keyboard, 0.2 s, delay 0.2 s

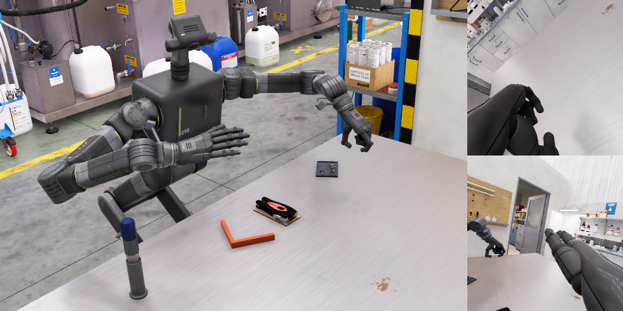R -71 684 1418, 60 64 48, 78 -61 -16, 30, tips 55 104 75, 26 143 97, 4 154 102, -18 145 97, -40 123 85. L 362 840 1724, 0 100 0, -71 0 70, 21, tips 17 -21 107, 17 -72 107, 6 -43 74, -10 -40 66, -22 -39 60. Base. Camera 973, -2 44 90, 100 5 0

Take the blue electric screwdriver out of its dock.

R> a8 r4 s7 i1 e1 l1 x1
